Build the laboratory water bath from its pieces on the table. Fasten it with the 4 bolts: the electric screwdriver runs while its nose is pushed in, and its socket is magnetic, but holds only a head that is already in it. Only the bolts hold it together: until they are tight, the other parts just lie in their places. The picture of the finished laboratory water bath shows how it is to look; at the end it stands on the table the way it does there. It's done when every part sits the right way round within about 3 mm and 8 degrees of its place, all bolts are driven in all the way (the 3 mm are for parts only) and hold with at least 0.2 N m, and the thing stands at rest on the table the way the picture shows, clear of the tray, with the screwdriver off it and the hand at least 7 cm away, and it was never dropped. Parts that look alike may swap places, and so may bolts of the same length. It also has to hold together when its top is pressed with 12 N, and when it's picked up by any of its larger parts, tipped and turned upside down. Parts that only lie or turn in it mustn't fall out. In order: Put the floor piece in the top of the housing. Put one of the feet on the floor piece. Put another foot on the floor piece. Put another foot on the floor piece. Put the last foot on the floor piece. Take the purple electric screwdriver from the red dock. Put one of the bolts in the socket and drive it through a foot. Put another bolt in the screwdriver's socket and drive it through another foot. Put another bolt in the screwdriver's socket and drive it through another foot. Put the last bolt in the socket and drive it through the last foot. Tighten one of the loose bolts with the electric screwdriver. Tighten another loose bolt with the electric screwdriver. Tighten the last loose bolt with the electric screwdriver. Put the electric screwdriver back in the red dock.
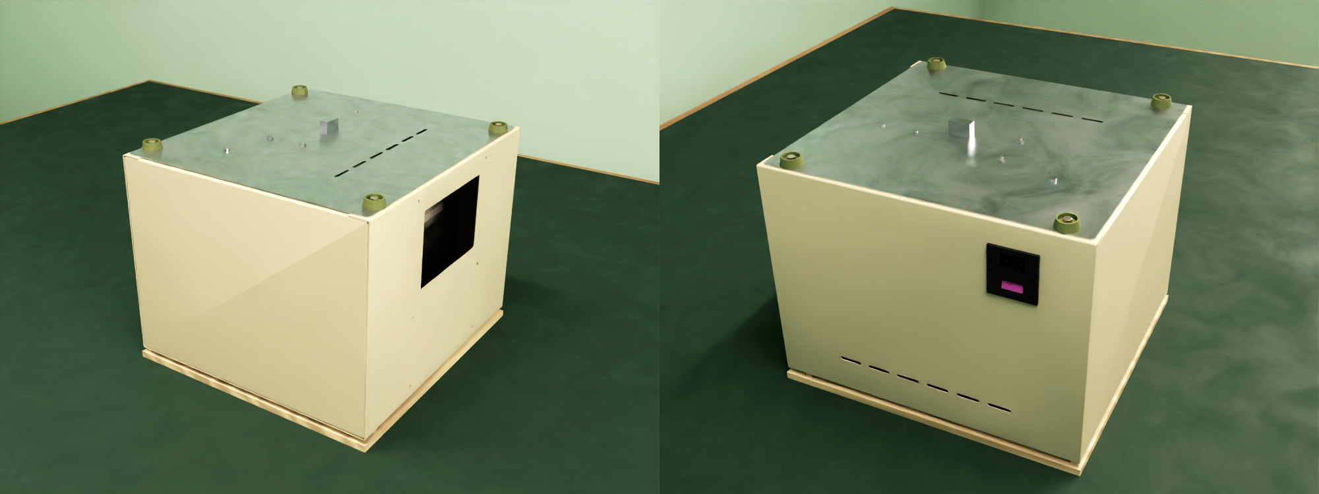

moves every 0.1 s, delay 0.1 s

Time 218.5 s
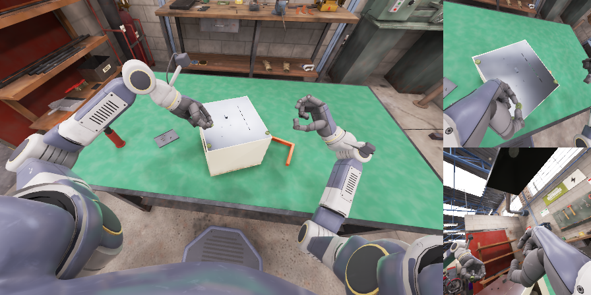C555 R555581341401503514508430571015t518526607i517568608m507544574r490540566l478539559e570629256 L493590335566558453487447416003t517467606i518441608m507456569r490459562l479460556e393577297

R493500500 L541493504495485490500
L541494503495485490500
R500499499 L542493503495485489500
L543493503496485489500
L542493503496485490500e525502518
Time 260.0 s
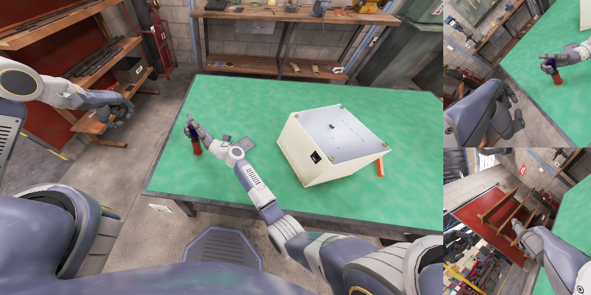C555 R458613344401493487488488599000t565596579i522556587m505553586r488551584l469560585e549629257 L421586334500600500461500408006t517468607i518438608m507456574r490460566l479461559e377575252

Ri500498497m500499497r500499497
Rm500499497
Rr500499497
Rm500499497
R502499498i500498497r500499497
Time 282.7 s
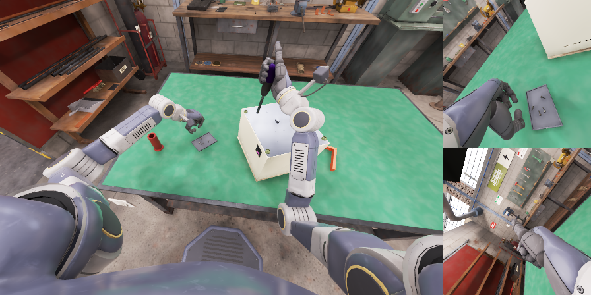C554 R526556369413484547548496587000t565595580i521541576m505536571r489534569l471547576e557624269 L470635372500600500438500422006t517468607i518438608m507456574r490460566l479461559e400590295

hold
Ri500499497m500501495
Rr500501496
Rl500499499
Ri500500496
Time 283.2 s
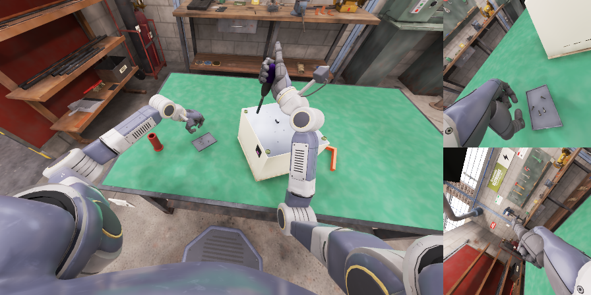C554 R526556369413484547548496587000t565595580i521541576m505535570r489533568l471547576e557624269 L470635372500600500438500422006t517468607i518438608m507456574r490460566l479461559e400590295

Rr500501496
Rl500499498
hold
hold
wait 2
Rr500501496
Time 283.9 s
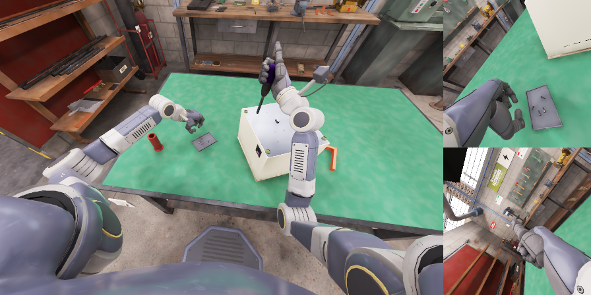C554 R526556369413484547548496587000t565595580i521541576m505535570r489533567l471546575e557624269 L470635372500600500438500422006t517468607i518438608m507456574r490460566l479461559e400590295

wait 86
Lt500502500i499499500
L501504499499501499500
R500499499499500499500 L502512499498502498500i500499500
R499499500 L504520498497503497500t500503500i500497500
L504525497497504496500t500501500i500499500e506510498
R500499499500500500500 L503523498498504496500t500504500i500496500
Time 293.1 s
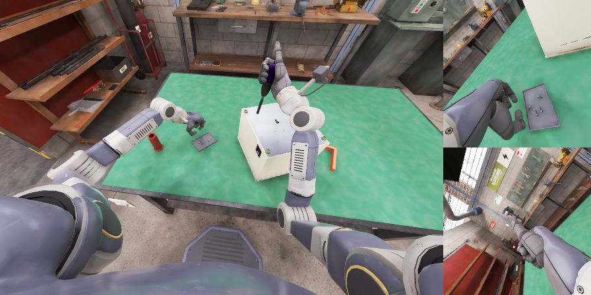C554 R526556369413485547548497588000t566595580i521541576m505535570r489533567l471546575e557623269 L471640372503600497436499423009t517470607i518436608m507456574r490460566l479461559e402593295

L502516498498502497500
L501509498499501499500t500502500
hold
hold
L501499498
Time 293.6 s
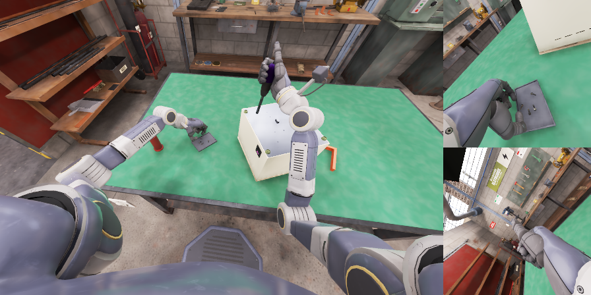C554 R526556369413485547548497588000t565595580i521541576m505535570r489533567l471546575e557623269 L472648371506600494433500426014t518473607i518432608m507456574r490460566l479461559e403596294

hold
hold
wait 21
L500501500
L500504500
L501505500
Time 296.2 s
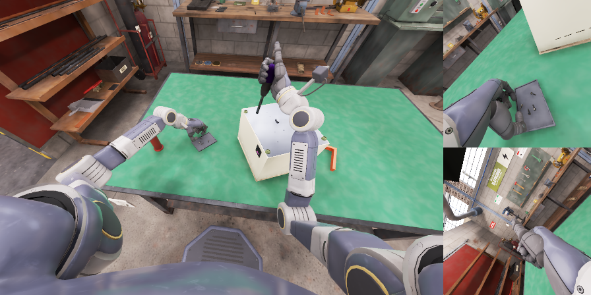C554 R526556369413485547548497588000t565595580i521541576m505535570r489533567l471546575e557623269 L472648371506600494433500426014t518473607i518432608m507456574r490460566l479461559e403597294

L501504499
L500504499
L499504499
L500504499
L500504499
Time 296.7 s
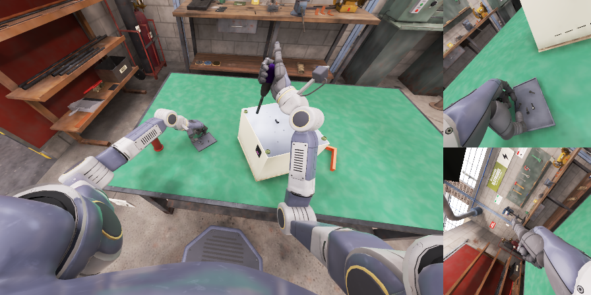C554 R526556369413485547548497588000t565595580i521541576m505535570r489533567l471546575e557623269 L472651371507600494433500426014t518473607i518432608m507456574r490460566l479461559e404598293

L500504499
L500503499
L500504499
L500505499
L501504499
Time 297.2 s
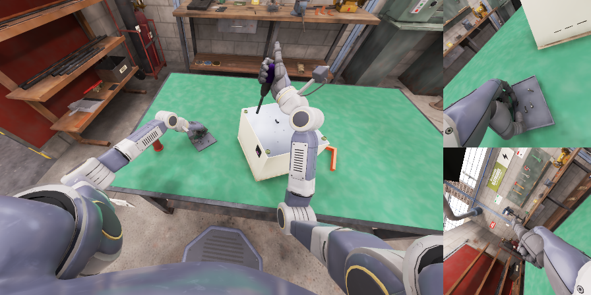C554 R526556369413485547548497588000t565595580i521541576m505535570r489533567l471546575e557623269 L472654372506600494433500426014t518473607i518432608m507456574r490460566l479461559e405599293

L501503499
Li499500500
R501499499
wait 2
R500499499 L500499499
Lt500501500
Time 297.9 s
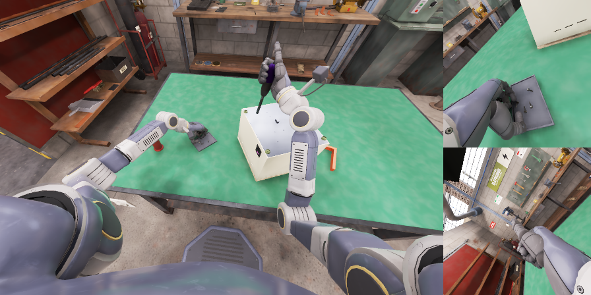C554 R526556370413485547548497588000t565595580i521541576m505535570r489533567l471546575e557623269 L472655372507600494433500426014t517473606i517433607m507456574r490460566l479461559e405599293

hold
hold
hold
L500500499
hold
Lt500499500
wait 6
Lt500495500i500505500
L500501499
hold
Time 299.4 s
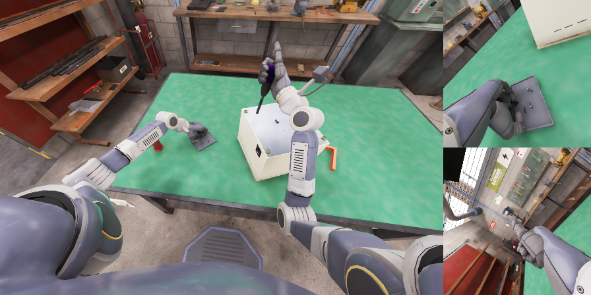C554 R526556369413485547548497588000t565595580i521541576m505535570r489533567l471546575e557623269 L472654372506600494433500426013t517473606i517433608m507456574r490460566l479461559e405599293

L499499499i500505500
Lt500499500
L500503499t500498500i500504500
Lt500497500i500502500
L500500499t500501500
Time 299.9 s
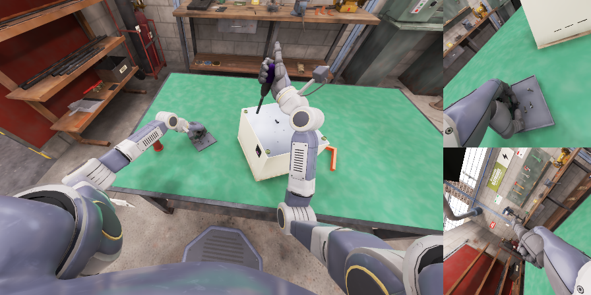C554 R526556369413485547548497588000t565595580i521541576m505535570r489533567l471546575e557623269 L472654372507600494433500426004t517468606i518440608m507456574r490460566l479461559e405600293

L499500499t501499499i501503499m500500499r500500499l500500499
L500501499t501496498i501505498m500500497r500500497l500500497
L500503499i501505498l501500497
L500499499t500496499m500500497r500500497
L500499499i500501500m500500497r500500497l501499498
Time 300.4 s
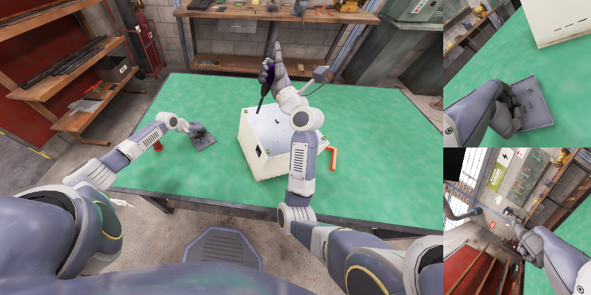C554 R526556369413485547548497588000t565595580i521541576m505535570r489533567l471546575e557623269 L472655372507600494433500426000t518464604i519445606m507456572r490460563l479461557e406600293

L500503499t499502502i499495502m500500502r500500502l500500502
Lm500501504r500500502l500501504
L500499499i498494504
Lt500504503i499494504m499500502r500500502
Li499495503
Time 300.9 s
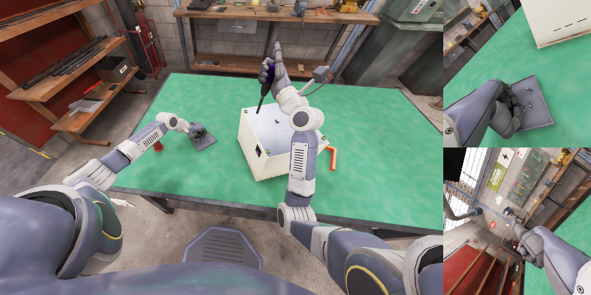C554 R526556370413485547548497588000t566595580i521541576m505535570r489533567l471546575e557624269 L472655372507600494433500426000t517463605i519444606m507457574r490460564l479461559e406600293

Lt500503502
Li499496502
hold
Li499497502
Lt500496501i500504501
Lt500496500
Li500505500
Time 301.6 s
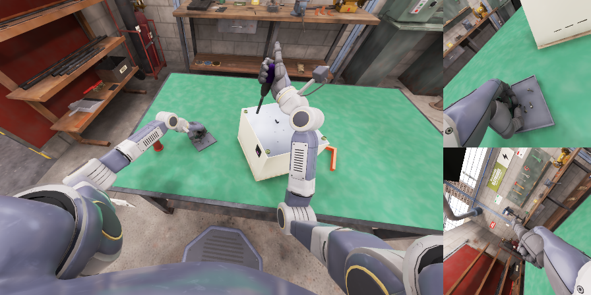C554 R526556370413485547548497588000t565595580i521541576m505535570r489533567l471546575e557623269 L472654372507600494433500426000t517463607i518442608m506457574r490460566l479461560e406600293

Lt500498500i501505500
Lt500497500i501505500
L500501498
Lt500500499i500501499
Lt500498498i500503498m500499499r500500499l500499498
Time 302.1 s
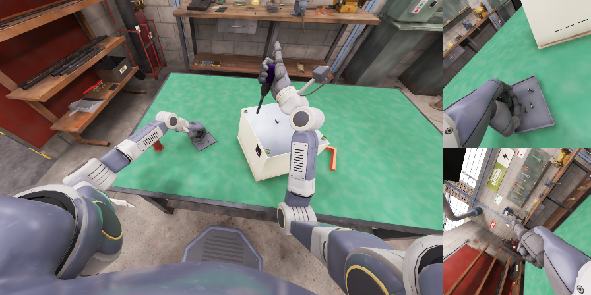C554 R526556369413485547548497588000t565595580i521541576m505535570r489533567l471546575e557623269 L472654372507600494433500426000t518460607i519447608m506457574r490460566l479461560e406600293

Lt501496497i501505497m501500497r500500497l501500497
Ll501500497
Lm500500497r500500497l501500497
Lm500500497r500500497e514519493
Lt500496498i500504498m500500497r500500497l500500498
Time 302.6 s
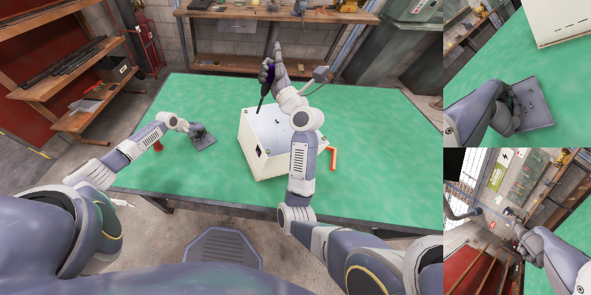C554 R526556369413485547548497588000t566595580i521541576m505535570r489533567l471546575e557623269 L472654372506600494433500426000t518461606i520448607m506457570r490460562l479461556e406600293

L501500498m500500497r500500497l500500498
L501498498m500500497r500499498l500500498
L501496498m500500497l500499498
L500495499t501495498m500500497r499499499
L500494500i501505497m500499498r499499498l500499499
